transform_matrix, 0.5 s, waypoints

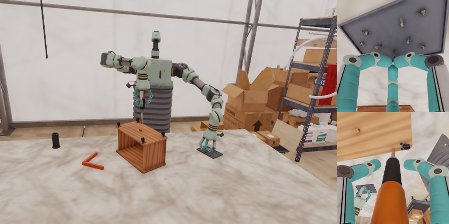R 543 -38 309, 1 1 -100, -100 1 -1, 45, tips 0 -32 146, 26 15 146, -26 15 146. L 554 379 23, -3 -17 -98, 64 75 -15, 5, tips 0 10 132, 9 -5 133, -9 -5 132. Base. Camera 1886 92 705, -95 2 -31, 0 100 6
right matrix: -0.010 -1.000 0.014 0.543 -1.000 0.010 0.013 -0.038 -0.013 -0.014 -1.000 0.309; gripper: 0.045; thumb: 0.000 -0.032 0.146; index: 0.026 0.015 0.146; middle: -0.026 0.015 0.146
left matrix: -0.766 0.642 -0.029 0.554 0.637 0.752 -0.171 0.379 -0.089 -0.150 -0.985 0.023; gripper: 0.005; thumb: 0.000 0.010 0.132; index: 0.009 -0.005 0.133; middle: -0.009 -0.005 0.132
base: 0.000 0.000 0.000

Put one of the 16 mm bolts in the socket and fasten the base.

right matrix: -0.010 -1.000 0.003 0.543 -1.000 0.010 -0.012 -0.041 0.012 -0.003 -1.000 0.283; gripper: 0.033; thumb: 0.000 -0.025 0.146; index: 0.019 0.010 0.145; middle: -0.020 0.011 0.145
left matrix: -0.766 0.642 -0.031 0.555 0.637 0.752 -0.171 0.379 -0.087 -0.151 -0.985 0.022; thumb: 0.000 0.011 0.132; index: 0.010 -0.006 0.133
